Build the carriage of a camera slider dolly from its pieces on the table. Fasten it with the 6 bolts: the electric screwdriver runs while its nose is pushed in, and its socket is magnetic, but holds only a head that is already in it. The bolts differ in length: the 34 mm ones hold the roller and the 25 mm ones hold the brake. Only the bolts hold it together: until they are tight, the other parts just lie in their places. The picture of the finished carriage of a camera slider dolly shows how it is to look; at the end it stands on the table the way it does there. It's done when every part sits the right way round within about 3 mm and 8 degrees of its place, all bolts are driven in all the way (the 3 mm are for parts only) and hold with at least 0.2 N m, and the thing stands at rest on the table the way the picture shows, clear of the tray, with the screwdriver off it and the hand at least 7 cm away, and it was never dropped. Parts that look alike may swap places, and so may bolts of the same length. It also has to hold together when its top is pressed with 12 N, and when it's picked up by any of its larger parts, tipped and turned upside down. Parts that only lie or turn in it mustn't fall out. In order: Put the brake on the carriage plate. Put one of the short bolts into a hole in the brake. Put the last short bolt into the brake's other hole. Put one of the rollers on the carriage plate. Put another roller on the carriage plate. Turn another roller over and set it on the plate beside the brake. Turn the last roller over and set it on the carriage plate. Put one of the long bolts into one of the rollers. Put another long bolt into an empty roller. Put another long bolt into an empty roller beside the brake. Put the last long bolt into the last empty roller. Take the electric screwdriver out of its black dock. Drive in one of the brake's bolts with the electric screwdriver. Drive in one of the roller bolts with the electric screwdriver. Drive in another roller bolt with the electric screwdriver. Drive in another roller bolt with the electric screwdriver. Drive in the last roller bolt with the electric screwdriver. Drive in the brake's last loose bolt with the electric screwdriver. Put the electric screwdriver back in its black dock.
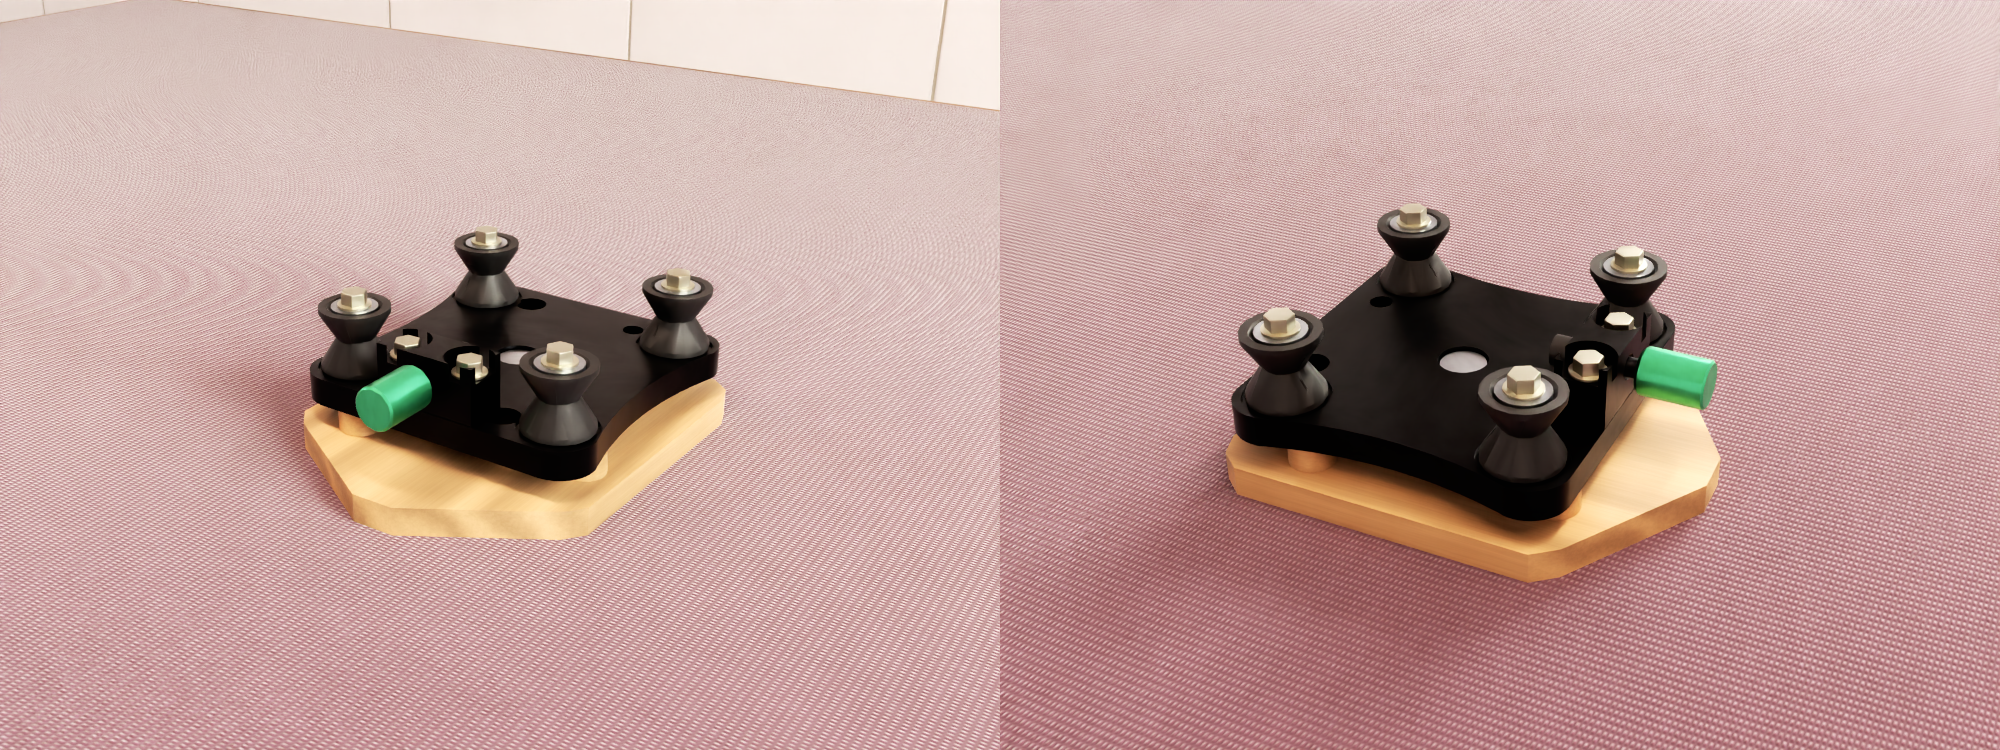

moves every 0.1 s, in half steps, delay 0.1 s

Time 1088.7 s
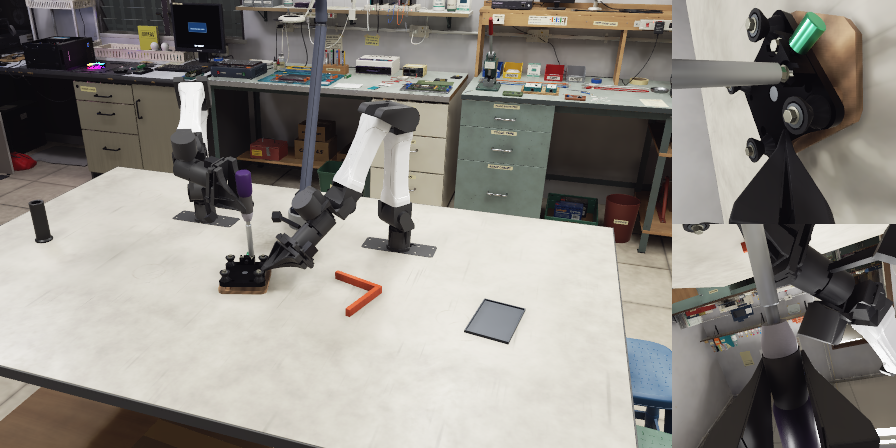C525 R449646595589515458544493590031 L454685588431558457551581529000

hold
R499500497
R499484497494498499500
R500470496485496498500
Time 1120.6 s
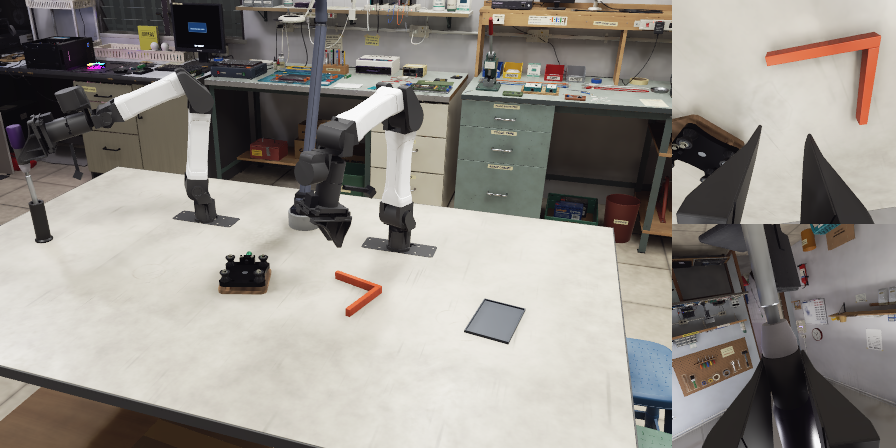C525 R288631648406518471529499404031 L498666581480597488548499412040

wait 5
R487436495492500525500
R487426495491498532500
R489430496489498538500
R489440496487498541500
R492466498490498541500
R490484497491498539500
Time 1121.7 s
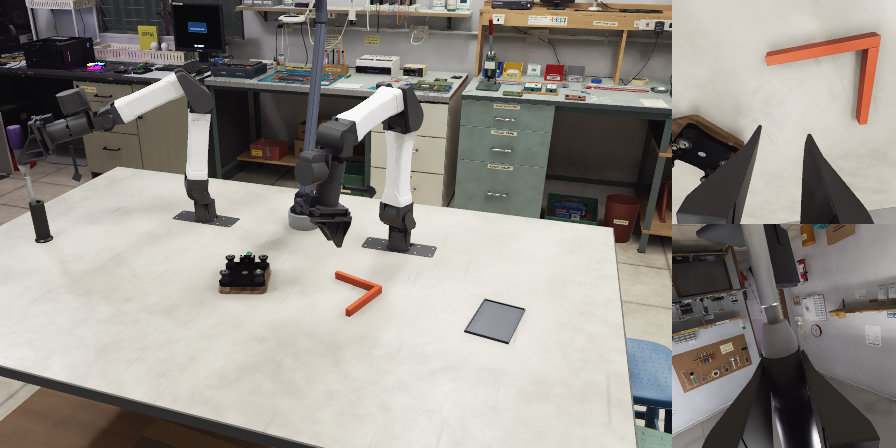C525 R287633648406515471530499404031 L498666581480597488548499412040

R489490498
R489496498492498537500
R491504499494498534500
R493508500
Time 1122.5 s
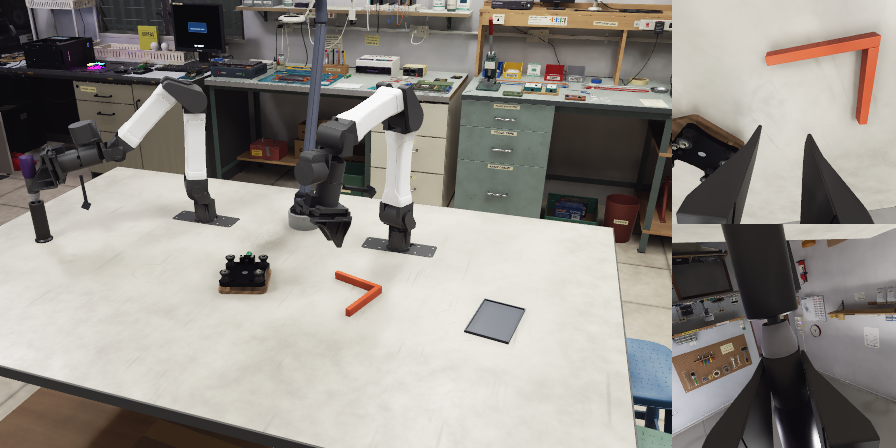C525 R290653649405513470530499405031 L498666581480597488548499412040

R488462497494498529500
R488462497495498527500
R489462498
R489460498496498523500
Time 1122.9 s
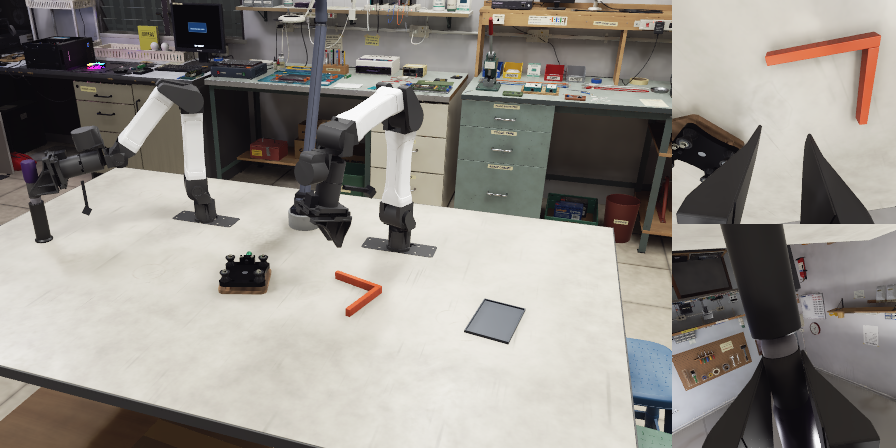C525 R290656649405511470530499405031 L498666581480597488548499412040

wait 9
R492462498497498517500
R495480497499498509500
R499494495501500503500
R499496495499498502500
hold
R497494498499500502500
R498494496499500502527
hold
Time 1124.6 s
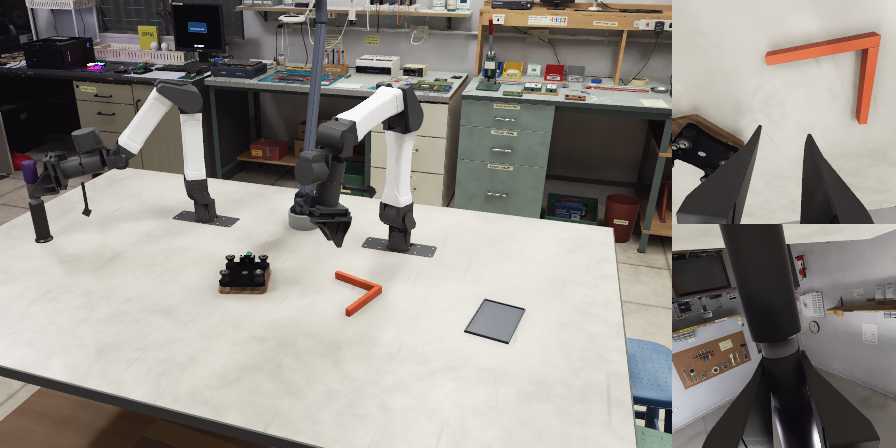C525 R290656649405510470530499405031 L498666581480597488548499412040

hold
hold
hold
hold
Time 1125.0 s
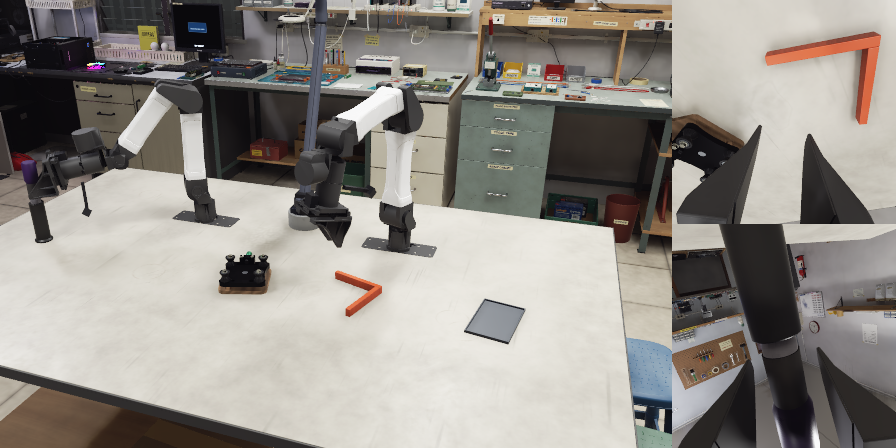C525 R290656648405510470530499405058 L498666581480597488548499412040

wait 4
R501498498500500500500
R512504500501500498500
R521508503502498497500
R535508507501498494500
R550508513
R563504519
R565500520
R563500519
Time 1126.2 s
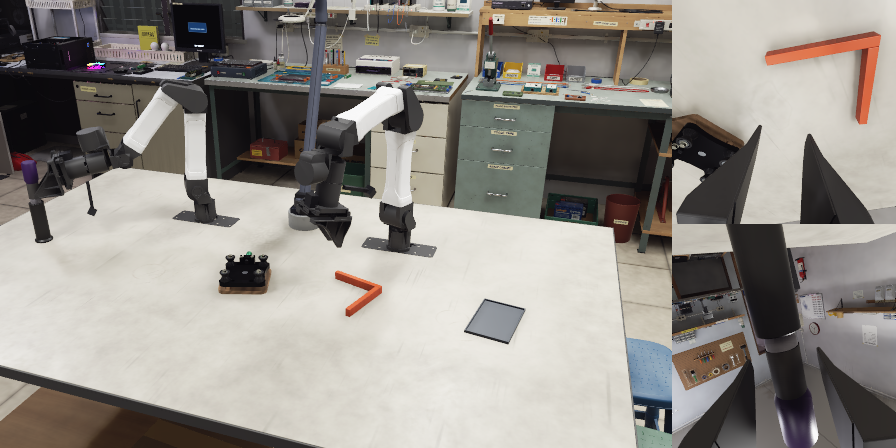C525 R293657650405511470530499405058 L498666581480597488548499412040

R555504514502498497500
R543508509
R532514505
hold
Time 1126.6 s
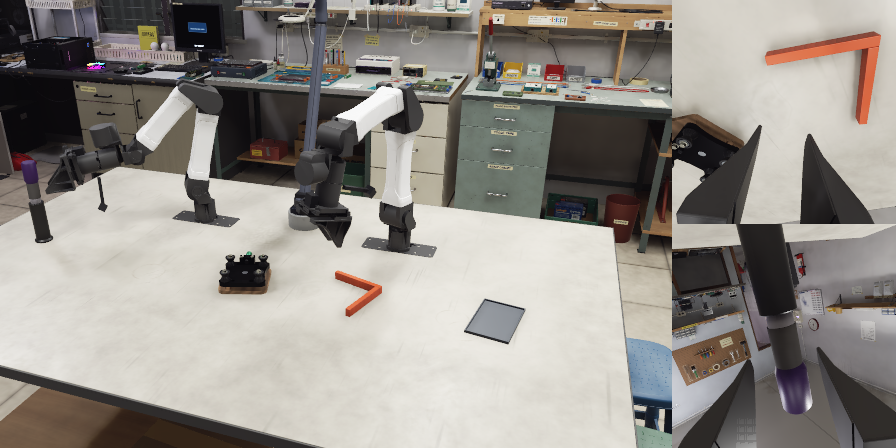C525 R301654652405509470530499405058 L498666581480597488548499412040

hold
hold
hold
hold
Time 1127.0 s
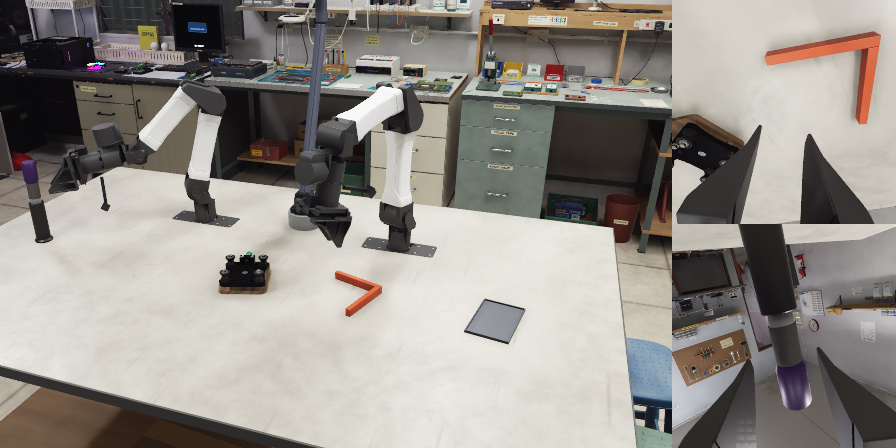C525 R302654653405510470530499405058 L498666581480597488548499412040

hold
hold
hold
hold
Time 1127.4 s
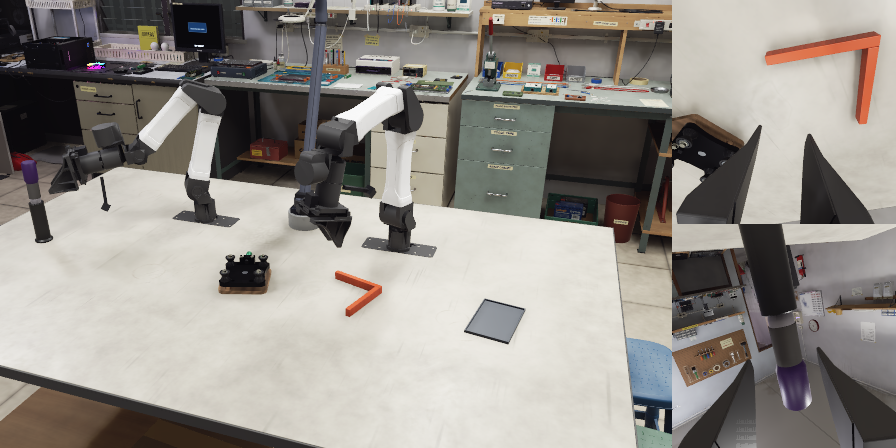C525 R302654653405510470530499405058 L498666581480597488548499412040

hold
hold
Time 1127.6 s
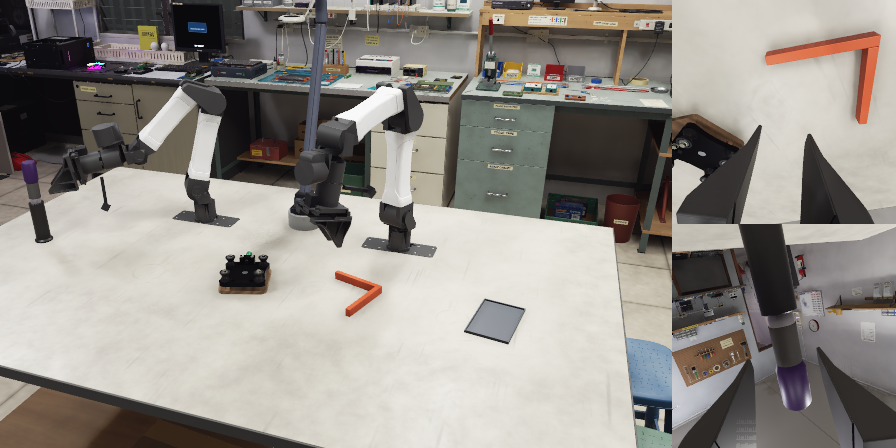C525 R302654653405510470530499405058 L498666581480597488548499412040

hold
hold
hold
hold
hold
hold
hold
hold
hold
hold
hold
hold
hold
hold
hold
hold
hold
hold
hold
hold
hold
hold
hold
hold
hold
hold
hold
hold
hold
hold
hold
hold
hold
hold
hold
hold
hold
hold
hold
hold
hold
hold
hold
hold
hold
hold
hold
hold
hold
hold
hold
hold
hold
hold
hold
hold
hold
hold
hold
hold
hold
hold
hold
hold
hold
hold
hold
hold
hold
hold
hold
hold
hold
hold
hold
hold
hold
hold
hold
hold
R511510502
done
